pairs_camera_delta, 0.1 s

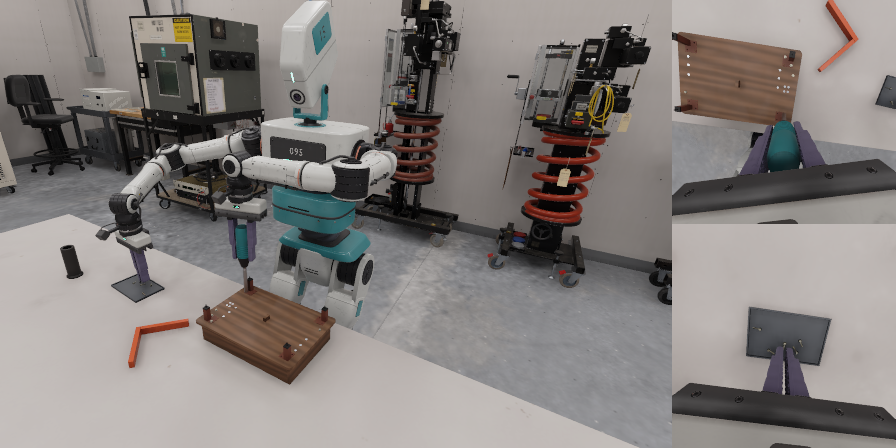R -626 173 1187, 0 90 44, -82 -26 51, 5. L -258 86 1022, -4 92 39, -97 -13 20, 37. Base. Camera 687, 4 -92 -40

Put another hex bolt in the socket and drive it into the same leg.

R: position x=+1 y=+8 z=+4 rotation rx=+0.1 ry=-1.8 rz=-0.8 grip=+3 | L: position x=+0 y=+3 z=+2 rotation rx=+0.4 ry=+0.0 rz=+0.1 grip=-37 | base forward=+0 left=+0 turn_left=+0.0
